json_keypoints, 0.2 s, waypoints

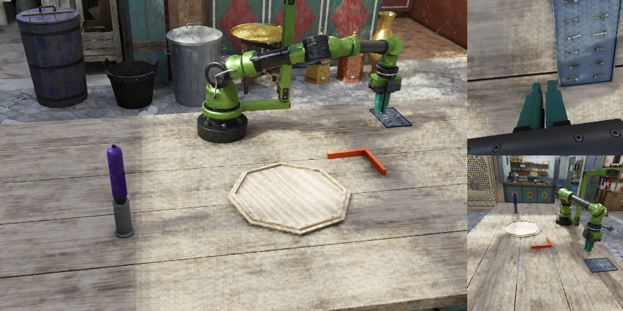R 30 541 823, 0 -1 -100, -8 100 -1, 10. Camera 1481 -205 1527, -86 14 -50, 16 99 1
{"arm": {"points": [30.2, 542.8, 942.7, 31.1, 526.7, 822.9, 28.9, 556.2, 822.6]}}

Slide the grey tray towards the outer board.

{"arm": {"points": [18.2, 560.4, 927.8, 18.7, 545.2, 807.8, 18.0, 574.9, 807.7]}}
